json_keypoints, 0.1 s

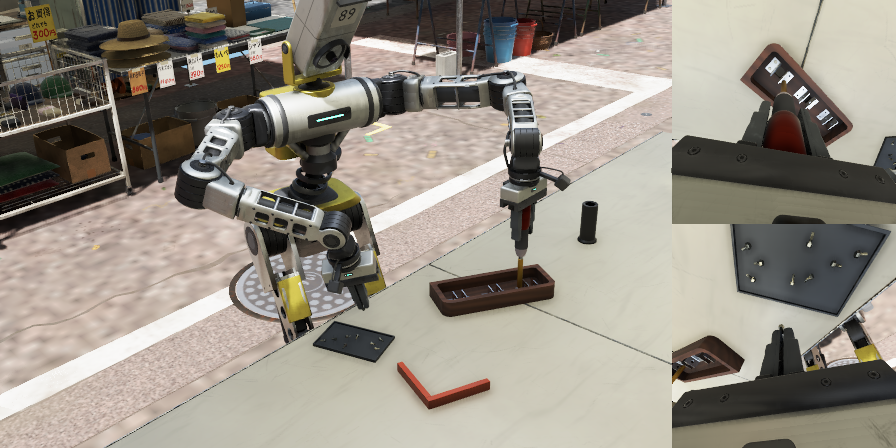R 450 -127 65, -7 31 -95, -55 -80 -22, 2. L 529 243 159, 1 0 -100, 25 -97 0, 35. Base. Camera 1668 -807 930, -80 41 -43, 48 87 -6
{"right": {"points": [458.3, -163.4, 179.4, 455.8, -117.8, 67.9, 443.5, -135.7, 63.1]}, "left": {"points": [528.6, 243.0, 278.8, 536.4, 217.1, 158.7, 522.6, 269.9, 158.9]}, "base": [0.0, 0.0, 0.000]}

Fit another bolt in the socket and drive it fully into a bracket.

{"right": {"points": [464.8, -159.9, 181.4, 457.1, -102.6, 75.5, 450.9, -124.6, 66.9]}, "left": {"points": [528.7, 243.5, 273.1, 534.7, 222.0, 153.1, 523.4, 265.2, 153.1]}}
